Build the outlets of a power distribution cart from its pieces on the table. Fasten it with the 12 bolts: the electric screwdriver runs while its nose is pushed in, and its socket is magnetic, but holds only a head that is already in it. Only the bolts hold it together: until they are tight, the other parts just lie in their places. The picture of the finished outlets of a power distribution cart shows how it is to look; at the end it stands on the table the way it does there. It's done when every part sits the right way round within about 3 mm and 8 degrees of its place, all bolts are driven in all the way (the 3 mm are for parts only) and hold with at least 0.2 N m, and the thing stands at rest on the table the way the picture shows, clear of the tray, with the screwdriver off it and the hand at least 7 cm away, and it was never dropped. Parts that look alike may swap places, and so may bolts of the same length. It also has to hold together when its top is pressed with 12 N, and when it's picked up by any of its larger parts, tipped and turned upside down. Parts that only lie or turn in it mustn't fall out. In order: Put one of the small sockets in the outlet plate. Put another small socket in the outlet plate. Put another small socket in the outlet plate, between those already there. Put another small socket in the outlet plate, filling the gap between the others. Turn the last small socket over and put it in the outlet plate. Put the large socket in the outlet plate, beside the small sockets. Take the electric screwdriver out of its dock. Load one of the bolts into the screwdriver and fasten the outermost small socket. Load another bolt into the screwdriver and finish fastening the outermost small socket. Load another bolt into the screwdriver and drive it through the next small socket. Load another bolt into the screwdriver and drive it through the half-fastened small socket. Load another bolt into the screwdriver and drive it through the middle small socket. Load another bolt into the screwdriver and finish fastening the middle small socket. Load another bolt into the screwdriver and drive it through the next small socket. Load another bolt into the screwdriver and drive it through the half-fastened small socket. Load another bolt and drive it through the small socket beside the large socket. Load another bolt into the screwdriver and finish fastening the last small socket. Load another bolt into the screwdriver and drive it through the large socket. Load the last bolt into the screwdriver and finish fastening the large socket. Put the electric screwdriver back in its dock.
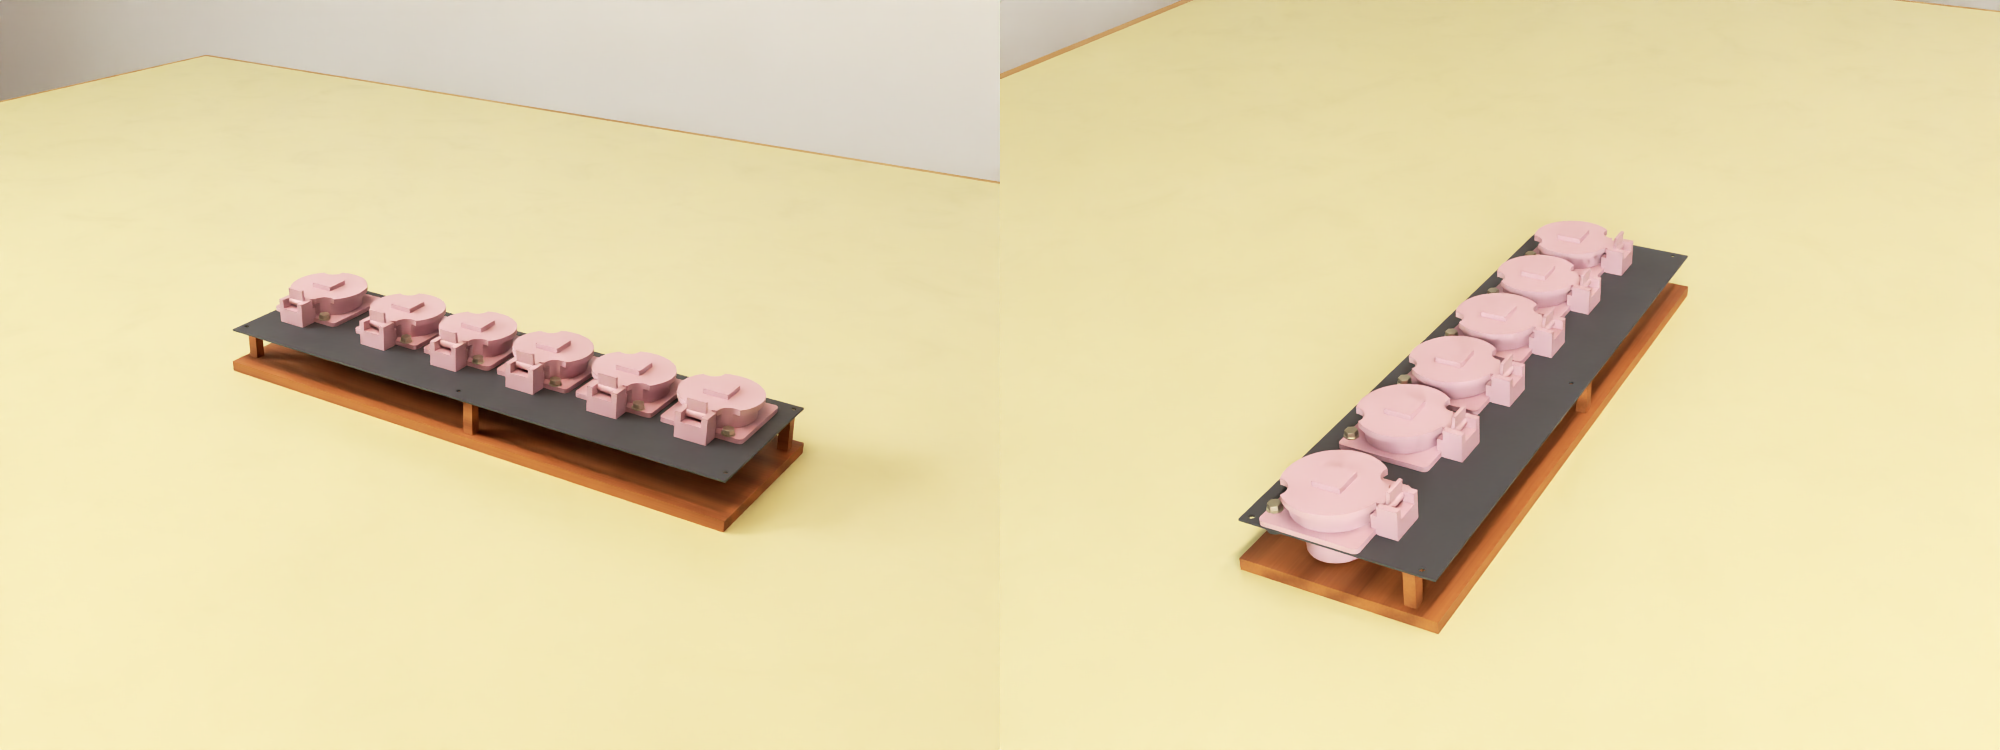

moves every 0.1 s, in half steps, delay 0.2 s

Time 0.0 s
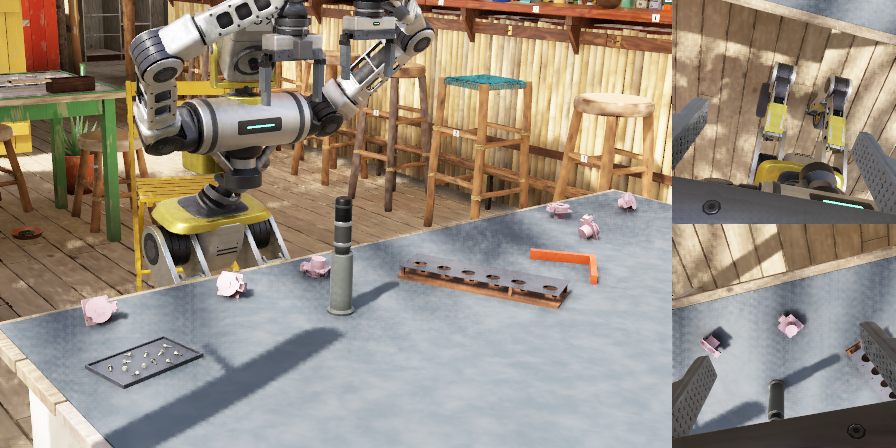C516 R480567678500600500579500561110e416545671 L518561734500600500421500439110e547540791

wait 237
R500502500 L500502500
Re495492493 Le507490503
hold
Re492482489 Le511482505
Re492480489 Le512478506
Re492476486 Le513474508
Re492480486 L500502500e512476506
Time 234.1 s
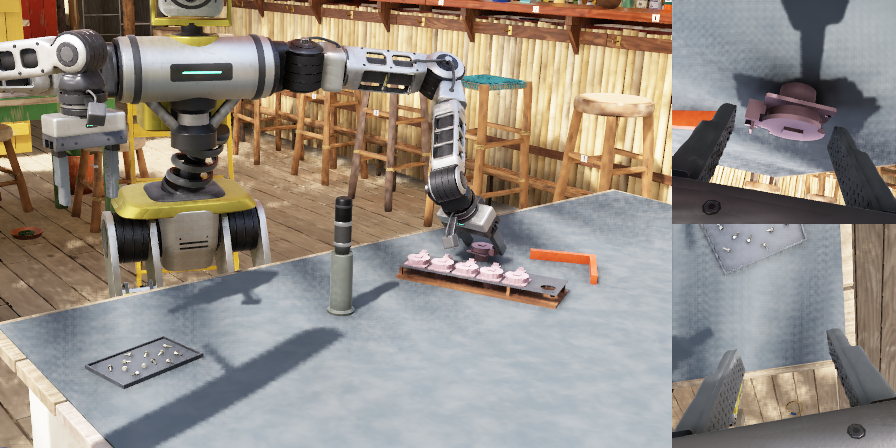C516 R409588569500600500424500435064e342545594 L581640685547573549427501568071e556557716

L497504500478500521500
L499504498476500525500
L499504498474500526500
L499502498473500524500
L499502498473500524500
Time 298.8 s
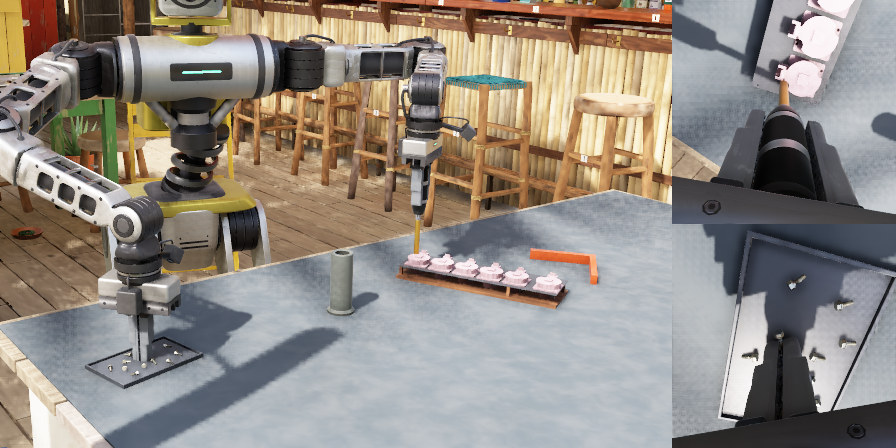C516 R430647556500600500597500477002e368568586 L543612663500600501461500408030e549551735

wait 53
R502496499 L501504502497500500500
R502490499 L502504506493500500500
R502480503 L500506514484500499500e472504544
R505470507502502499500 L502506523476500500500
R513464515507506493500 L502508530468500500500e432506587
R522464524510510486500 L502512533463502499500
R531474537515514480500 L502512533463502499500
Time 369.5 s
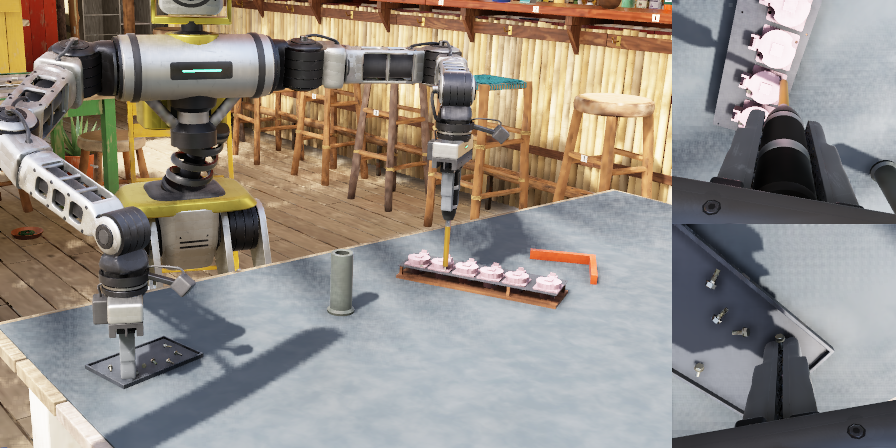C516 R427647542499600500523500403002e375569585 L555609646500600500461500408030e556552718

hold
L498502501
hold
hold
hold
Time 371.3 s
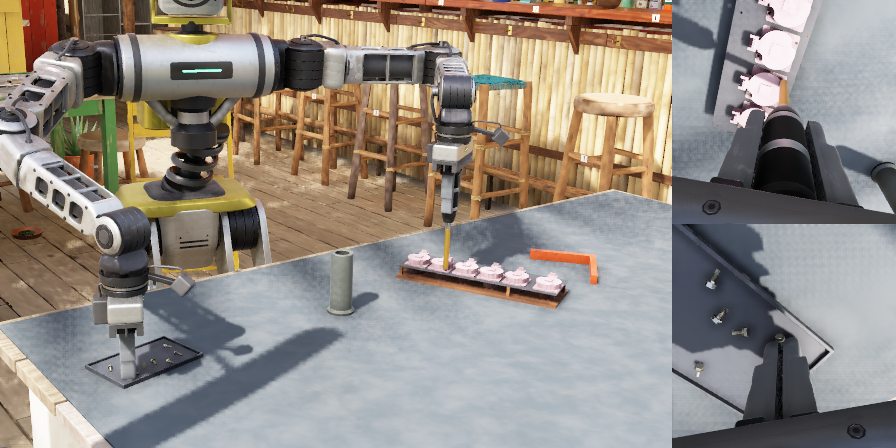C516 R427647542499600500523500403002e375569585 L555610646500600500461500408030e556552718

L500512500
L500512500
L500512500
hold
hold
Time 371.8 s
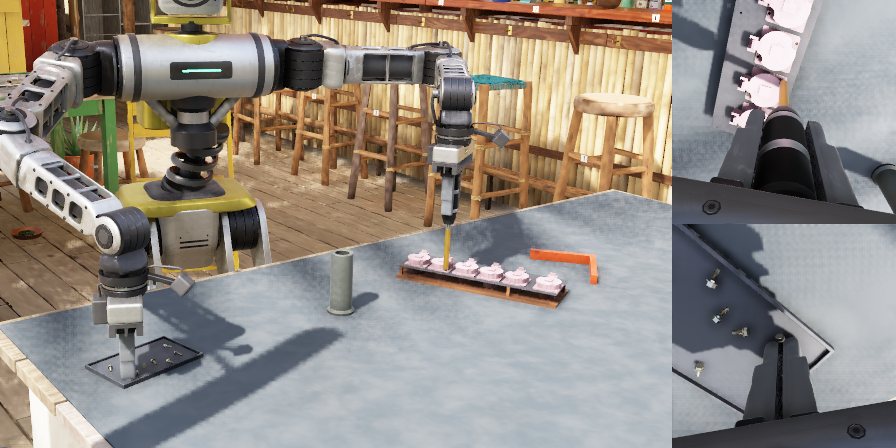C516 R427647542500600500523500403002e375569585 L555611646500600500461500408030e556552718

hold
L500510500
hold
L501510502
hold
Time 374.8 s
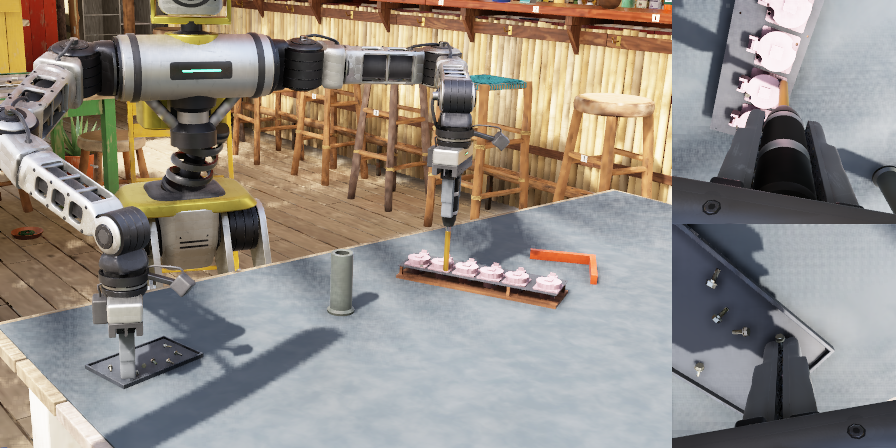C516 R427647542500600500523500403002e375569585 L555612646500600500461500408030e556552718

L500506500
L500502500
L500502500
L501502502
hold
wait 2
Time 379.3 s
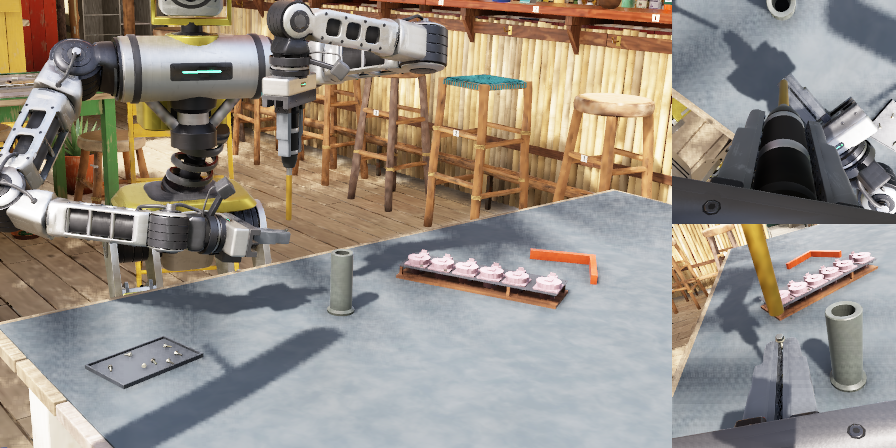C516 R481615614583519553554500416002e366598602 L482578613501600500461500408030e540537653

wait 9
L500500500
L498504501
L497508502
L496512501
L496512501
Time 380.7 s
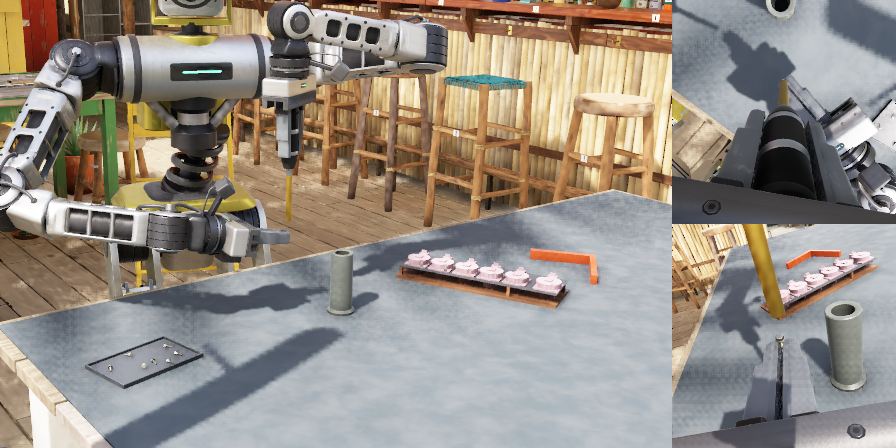C516 R481615613583519553554500416002e365598602 L482579613501600500461500408030e540537653

L497512500
L497510500498502501500
L498508501500506500500
L500502500500526500500
L500500500500556500500e500502500
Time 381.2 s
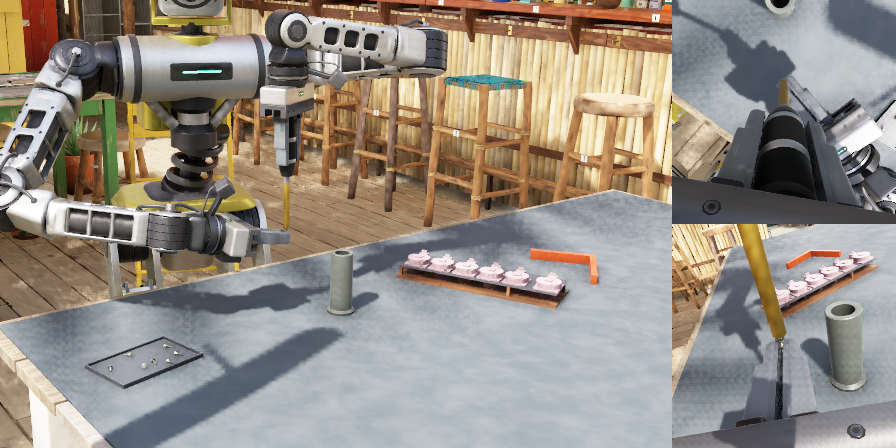C516 R481615613583519553554500416002e365598602 L481582613500600500461500408030e540539653

L500500500500580500500
L501500502500592500500
L500500500500596500500
L500500500500596500500
L500500500500588500500e499504498
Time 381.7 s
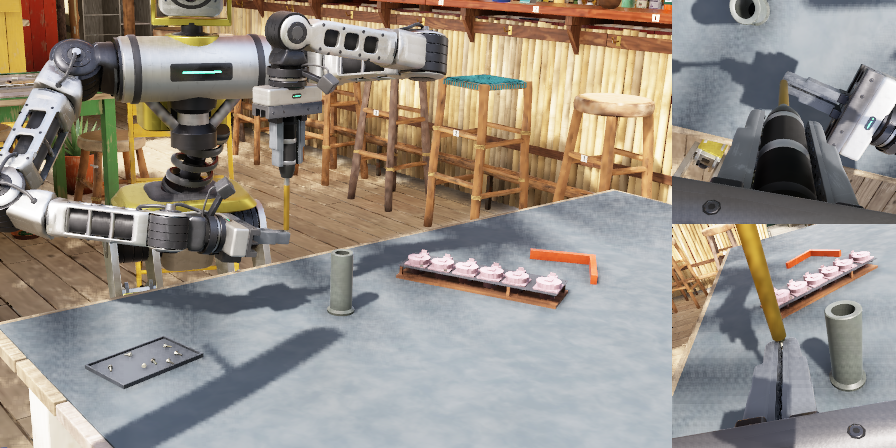C516 R481615613583519553554500416001e365598602 L481583613500600500418500442030e540540652

L500500500500574500500
L500500500500530500500
L500500500502468499500
L500500500502426499500
L501498502500408500500
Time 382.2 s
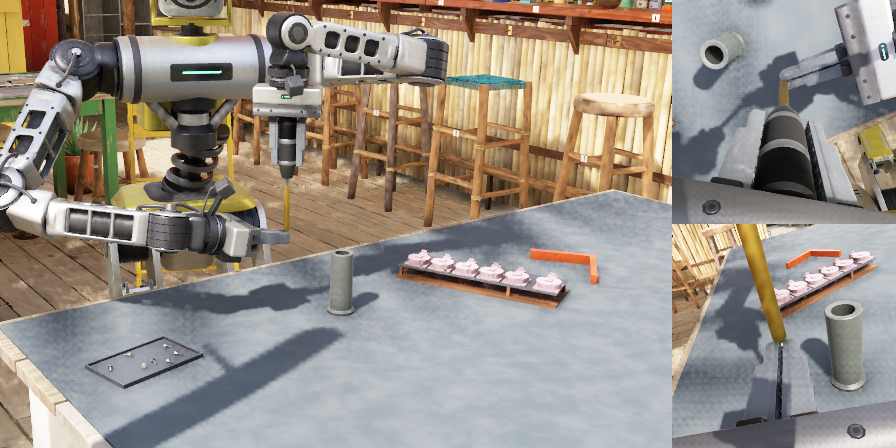C516 R481615613583519553554500416001e365598602 L481583613500600500400500505030e540542652

L501498502500404500500
L498498501500404500500
L497500500500410500500e500484503
L500500500500422500500
L500500500501446502500
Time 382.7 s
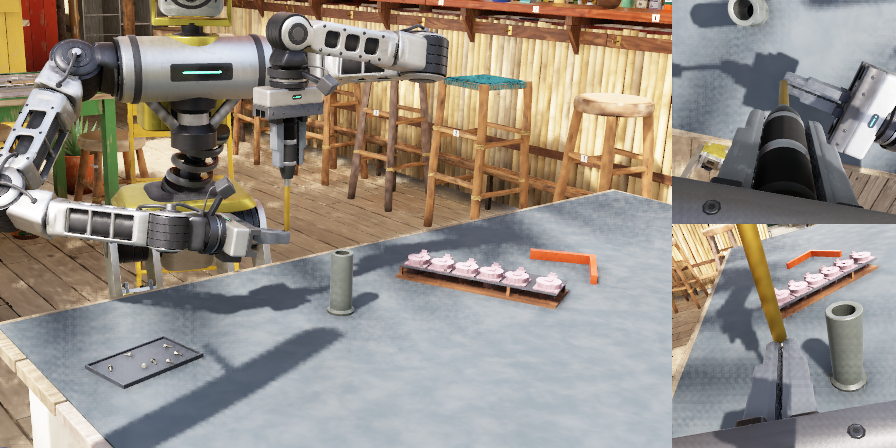C516 R481615614583519553554500416001e365598602 L481583613500600500427500431030e540540652

L501500502500474500500
hold
hold
hold
hold
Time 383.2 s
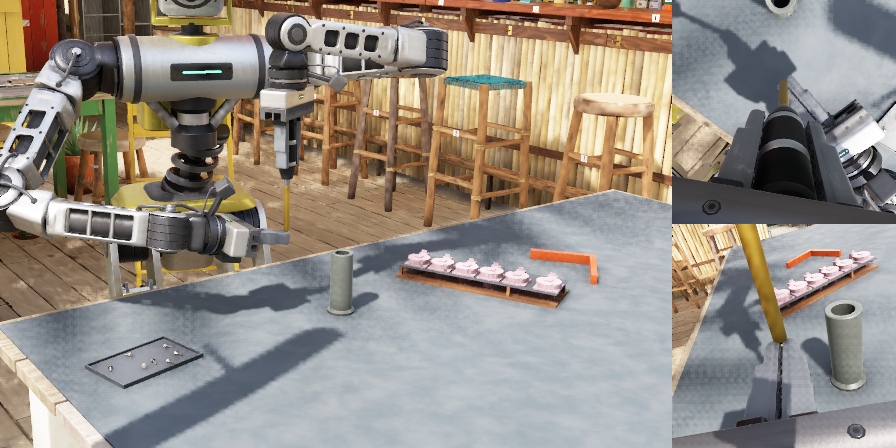C516 R481615613583519553554500416001e366598602 L481583613500600500461500408030e540538653

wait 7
R500500500500500500515
R500500500500500500511
hold
hold
hold
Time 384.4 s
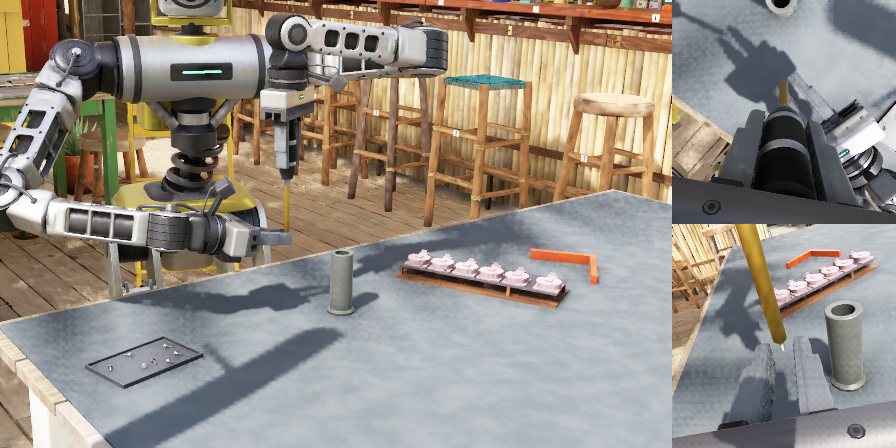C516 R481615613583519553554500416016e366598602 L481583613500600500461500408030e540538653

L499496498
L500490500
R497500500 L504482502
R493500497 L513482505
R486498490497500500500 L532488514
R480500482490498500503 L552496525
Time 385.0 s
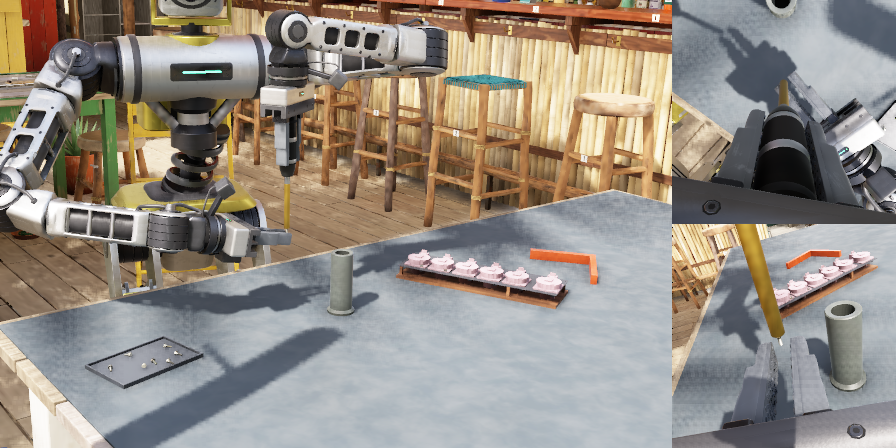C516 R481615613583519553554500416012e365598602 L481581613500600500461500408030e540538653

R474504474478496501500 L572504535
R471508466467492502495 L583512541
R473514462456488504500 L587518543
R475520459449486504500 L588520545e538518595
R476522456446482504500e498460477 L591522546
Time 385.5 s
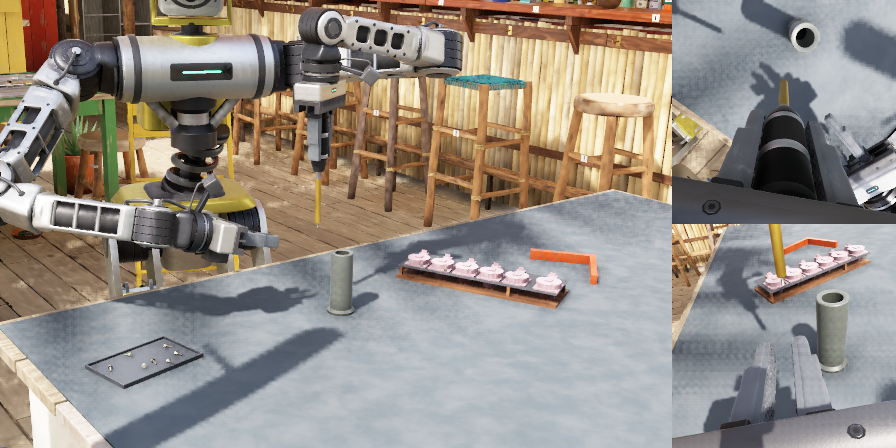C516 R475616608581527552556487418010e361595600 L497582620500600500461500408030e550541667

R475520454445478505500 L591520546
R475520454446476507500 L593520544
R474522457450474509500 L595520543
R473520455451470508500 L596520542
R474520457453468509500 L596520542
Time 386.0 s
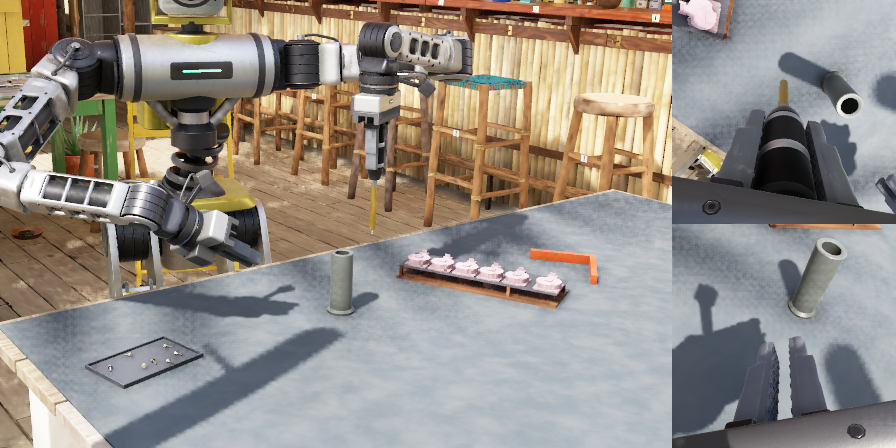C516 R468621596570556544570455445010e361585594 L522588632500600500461500408030e558546694

R474520457454466511500 L596518545
R474520457456464511500 L592516547
R473520455458462513500 L588518545
R474520453458462513500 L581522541
R475518454462460515500 L568528533
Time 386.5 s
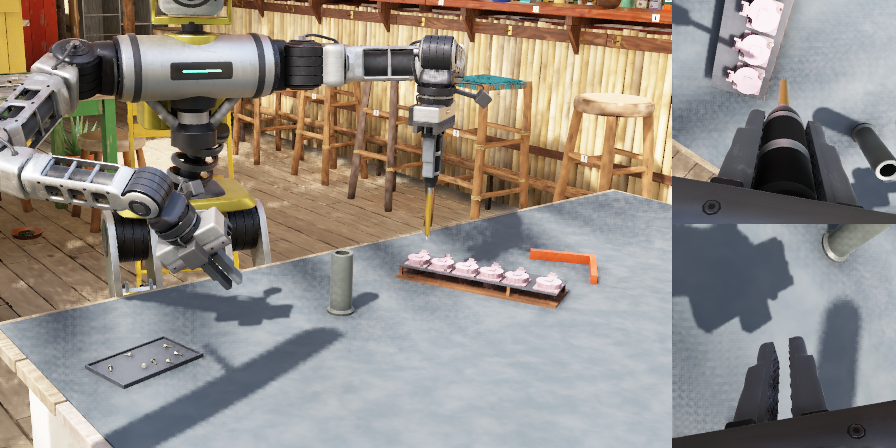C516 R461627584552579534585448491010e365578590 L548593644500600500461500408030e556549715

R474516457466458517500 L551534523
R473516455467456519500 L529536514
R472516454468454520500 L513532508
R471514452471454521500 L504520502
R472514454473456521500 L500512500
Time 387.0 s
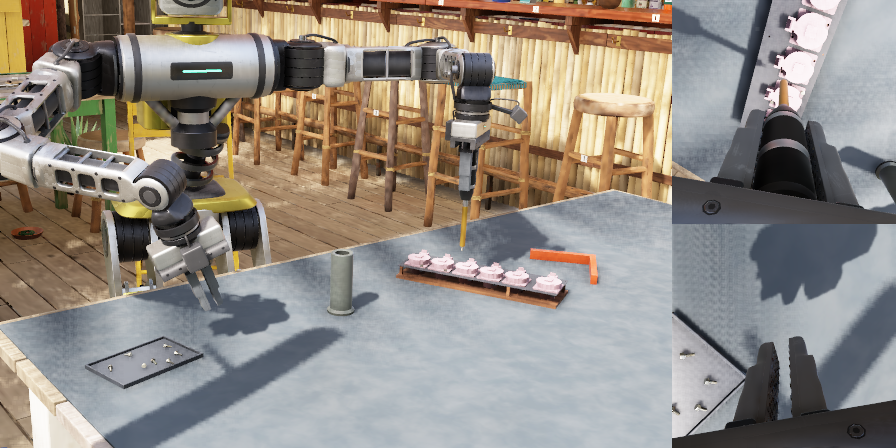C516 R453631572528594519585466541010e371573587 L564602652500600500461500408030e554550723

R474518457476458522500
R477520465482464520500
R484524474489474515500
R490524485493484510500
R497518495
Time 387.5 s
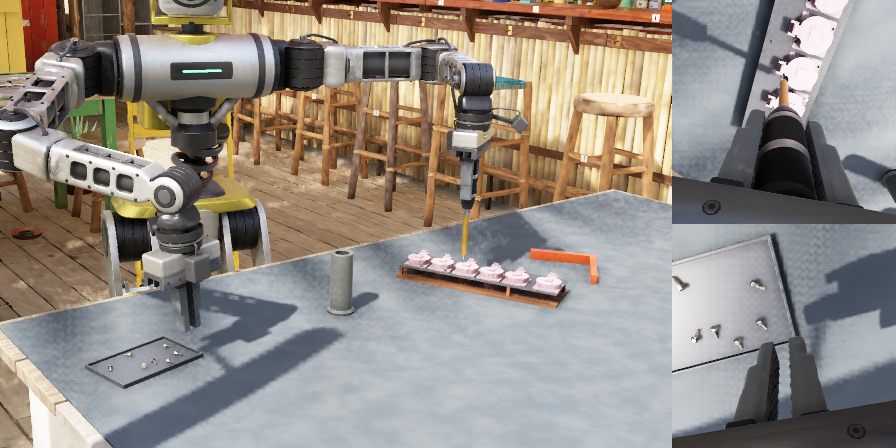C516 R446636560504600503564495576010e378569585 L565605652500600500461500408030e554551724

R497510500
hold
R500502500500500500500
hold
hold
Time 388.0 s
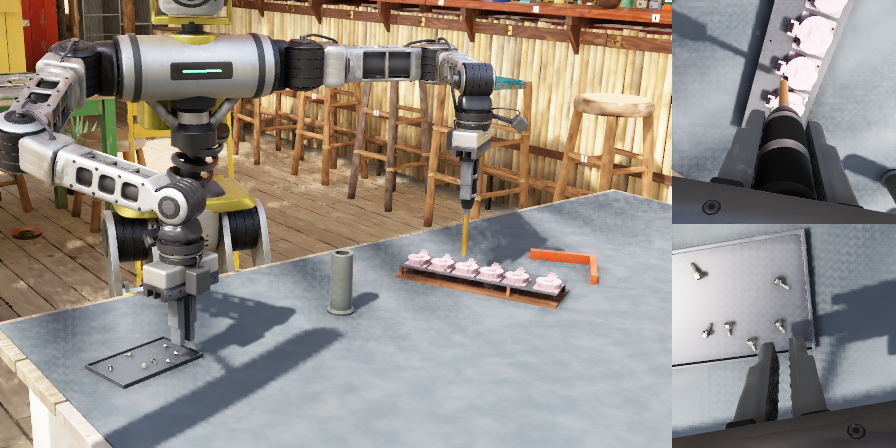C516 R445640558500600500559500581010e380570585 L564605652500600500461500408030e554551724

hold
hold
hold
hold
hold
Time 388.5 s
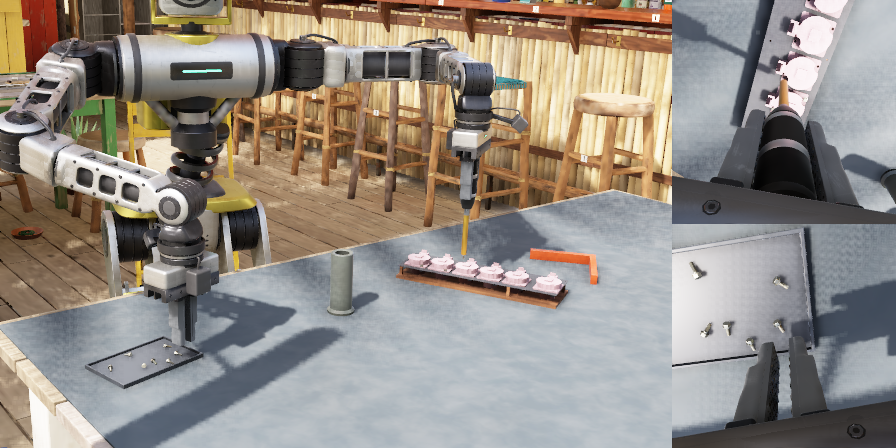C516 R445640558500600500559500581010e380570585 L564605652500600500461500408030e554551723

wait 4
R498502501 L500500500
R498508501 L500504500
R500516500500502500500 L501510502
R500522500 L501512502
R500524500499502498500 L501510502
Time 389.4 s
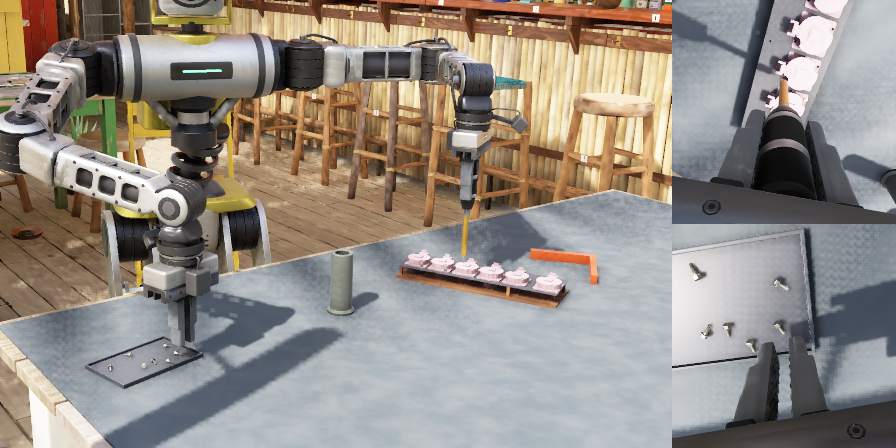C516 R445641558500600500559500581010e380570585 L564606652500600500461500408030e554551723

R500520500 L500508500
R500514500 L500506500
R502508499 L500504500
L500502500
R500500500500500500490
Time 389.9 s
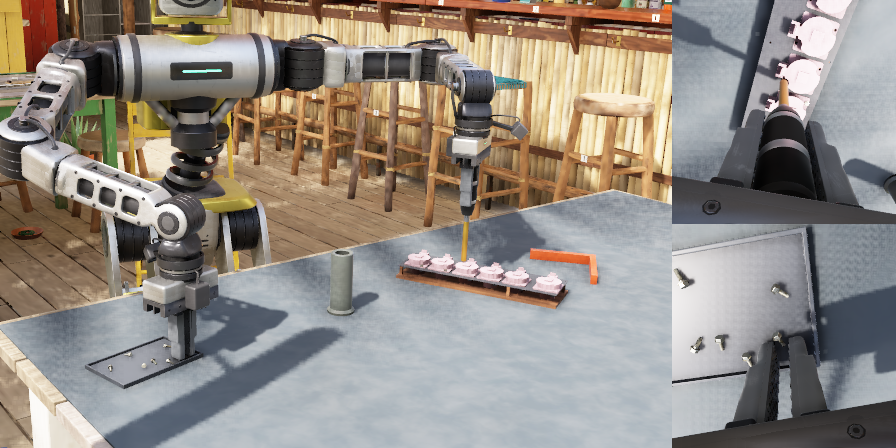C516 R445646558500600500560500580010e380573586 L565608652500600500461500408030e554551724

L500500500
L502500499
L500500500
hold
L498500501
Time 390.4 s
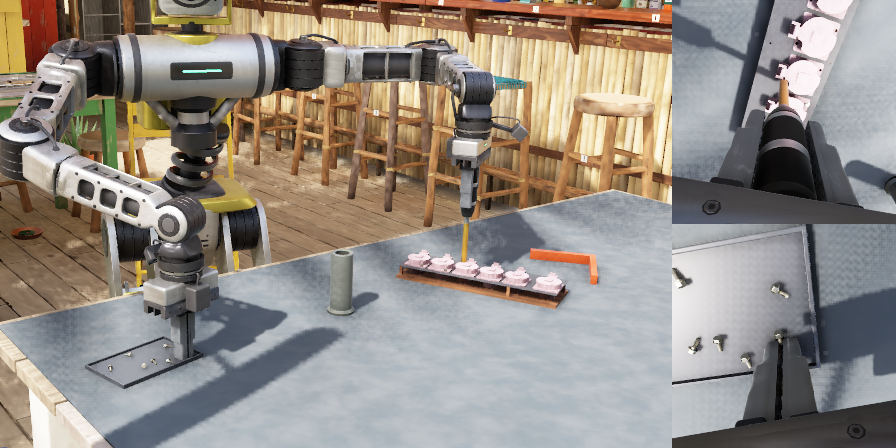C516 R445647558500600500560500580002e381573586 L565609652500600500461500408030e554551723

L497500500
hold
L498500497
L500500497
hold
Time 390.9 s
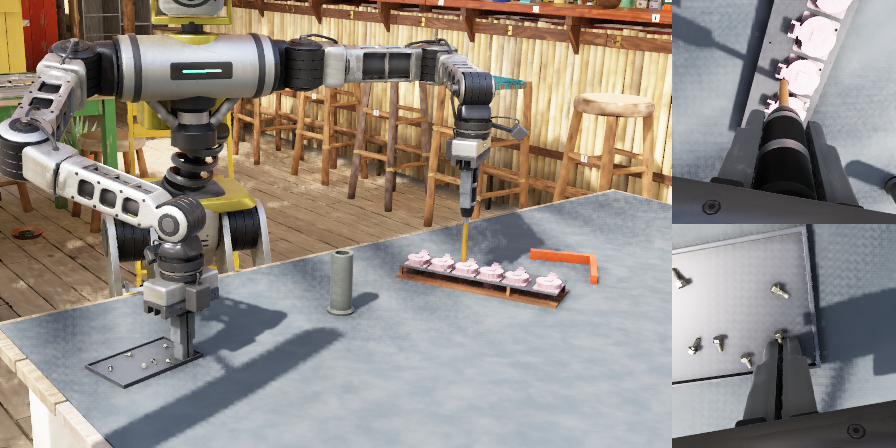C516 R445647558500600500560500580002e381573586 L564609652500600500461500408030e554551723

L503500500
L501502502
L500504503
hold
L500498500
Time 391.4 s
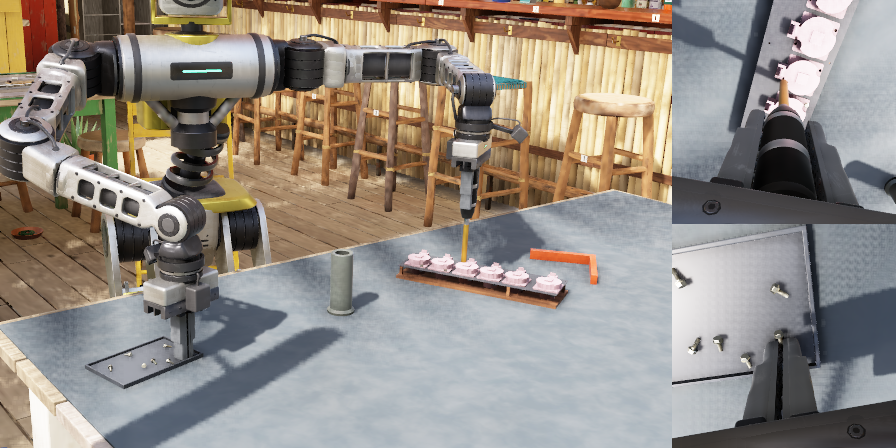C516 R445647558500600500560500580002e381573586 L565610652500600500461500408030e554551723

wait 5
L500500500
L501500502
hold
L500498503
L498500501
L497500500
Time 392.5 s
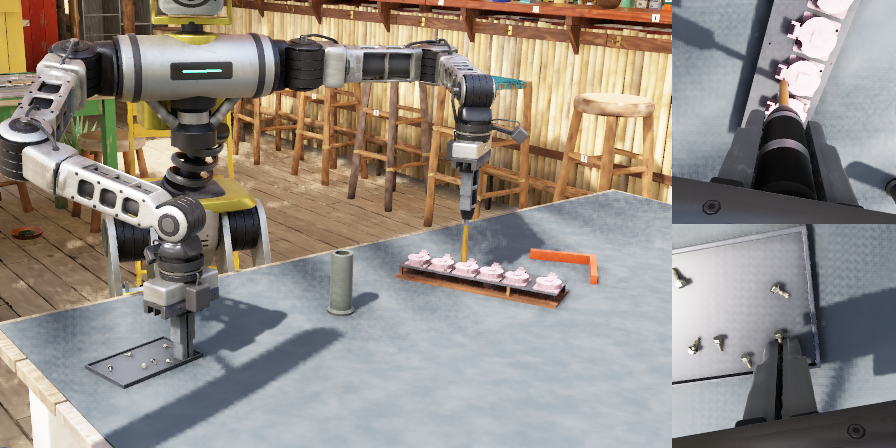C516 R445647558500600500560500580002e381573586 L565610652500600500461500408030e554551724

L499500498
L500500497
hold
L500504500
L501508502
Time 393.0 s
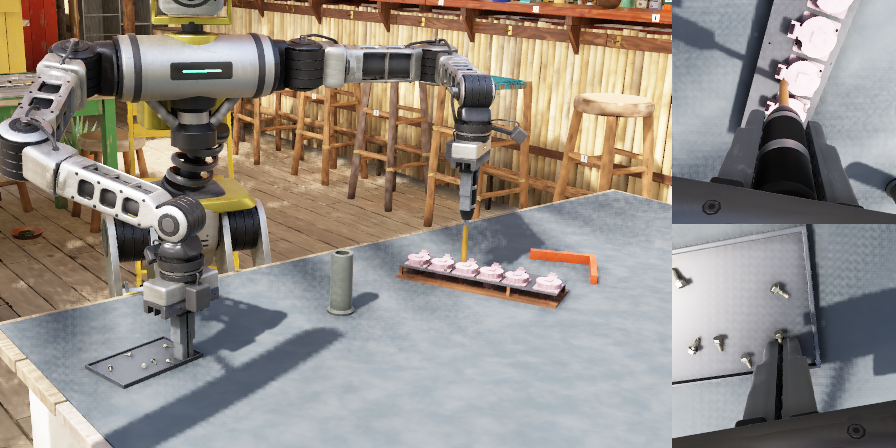C516 R445647558500600500560500580002e381573586 L565610652500600500461500408030e554551723

L501510502
L501512502
L501512502
hold
L501510502
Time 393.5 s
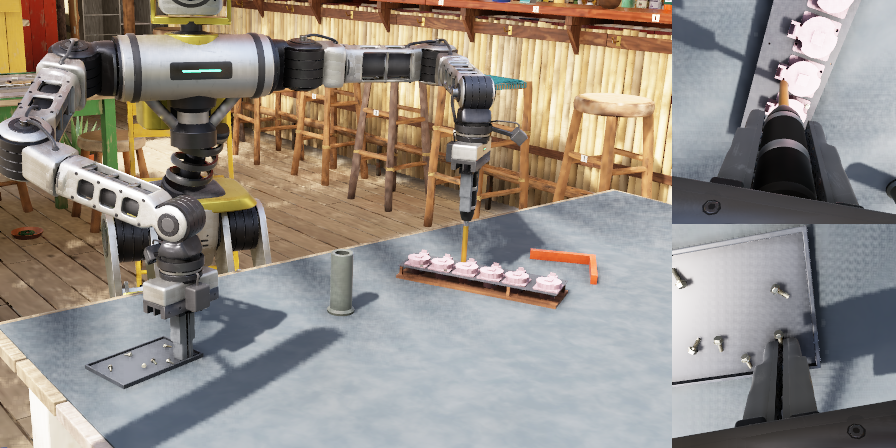C516 R445647558500600500560500580002e381573586 L565611652500600500461500408030e554551723

hold
L501512502
hold
L503510500
hold
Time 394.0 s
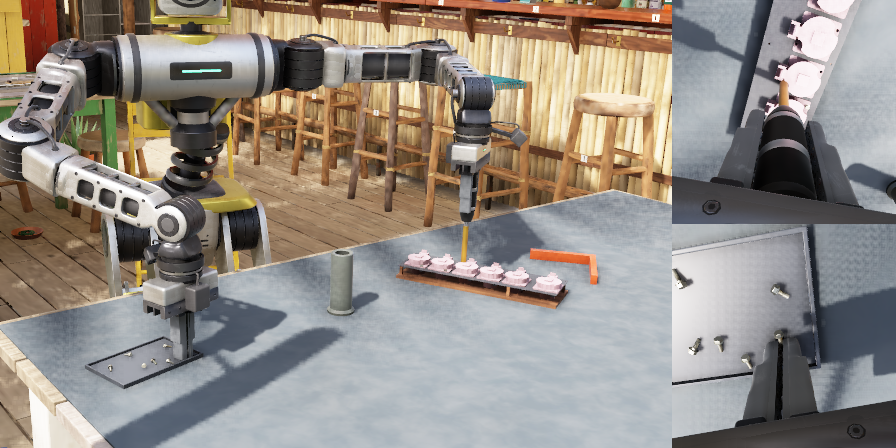C516 R445647558500600500560500580002e381573586 L565612652500600500461500408030e554551723

hold
L501510502
hold
hold
L500508500
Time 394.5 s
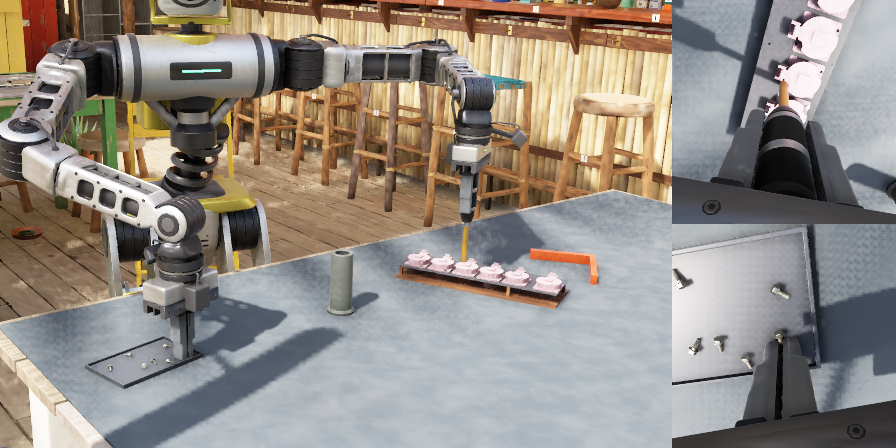C516 R445647558500600500560500580002e381573586 L565612652500600500461500408030e554551723

hold
hold
hold
L501510502
hold
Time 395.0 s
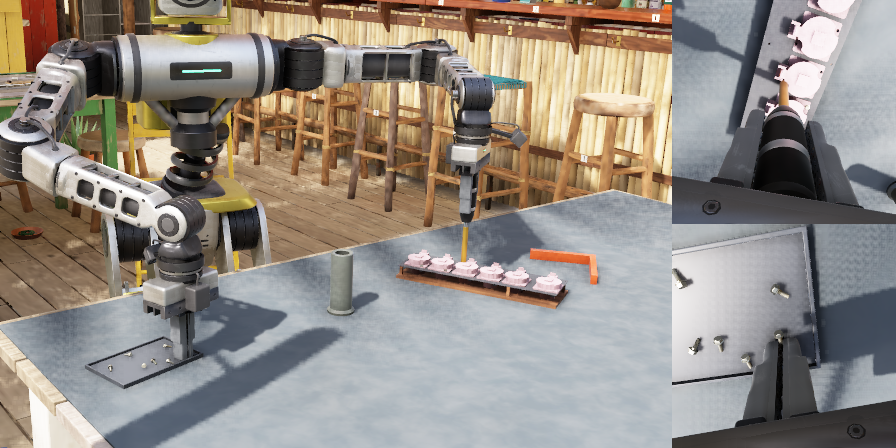C516 R445647558500600500560500580002e381573586 L565612652500600500461500408030e554551723

hold
hold
hold
hold
hold
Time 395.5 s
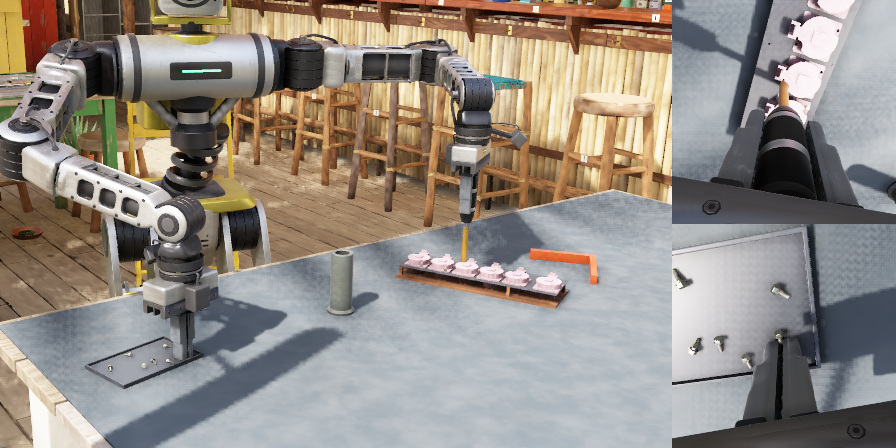C516 R445647558500600500560500580002e381573586 L565612652500600500461500408030e554551723

hold
hold
hold
hold
L500510500
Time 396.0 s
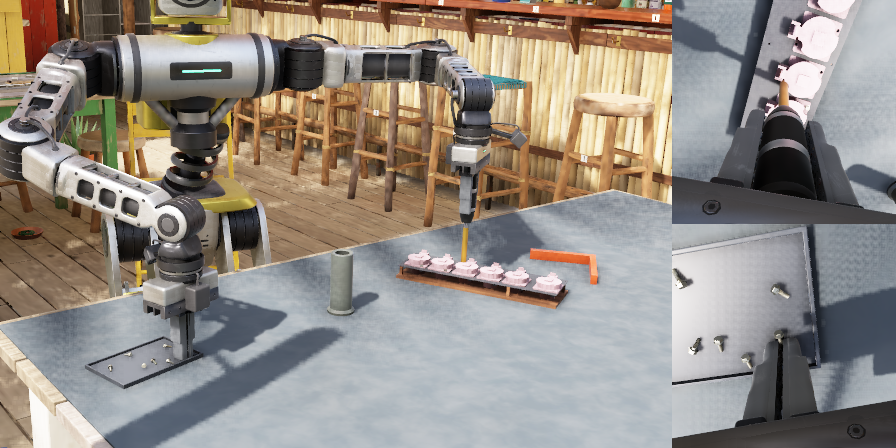C516 R445647558500600500560500580002e381573586 L565612652500600500461500408030e554551723

hold
hold
L501508502
hold
hold
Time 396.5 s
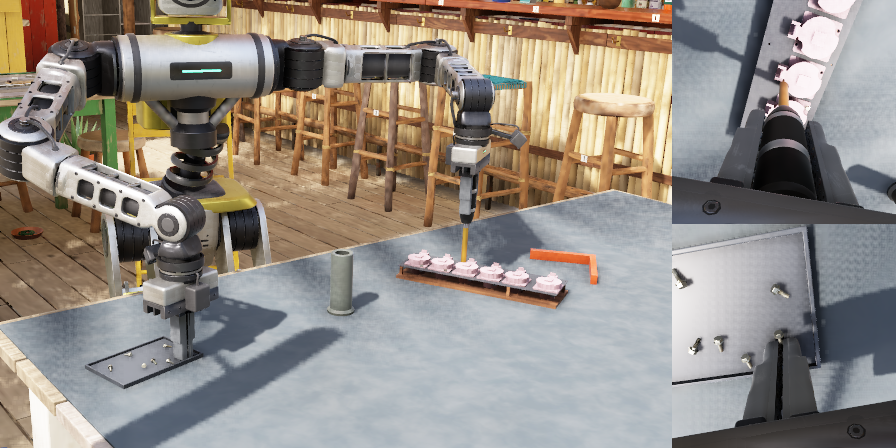C516 R445647558500600500560500580002e381573586 L565612652500600500461500408030e554551723

L502506499
L500504500
L500502500
L500500500
hold
